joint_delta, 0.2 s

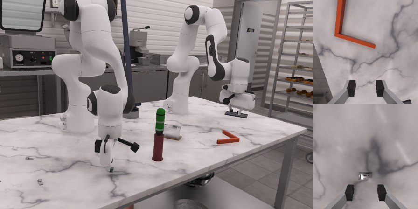R joints -14 24 2 140 -3 16 -60, 530 -450 794, 0 0 -100, 78 -62 0, 42. L joints 0 7 4 145 0 28 -85, 521 328 890, 0 -1 -100, -100 -1 0, 36. Camera 1328 -910 1257, -74 62 -25, 63 77 6

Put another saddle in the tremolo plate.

R501507499497499496501500
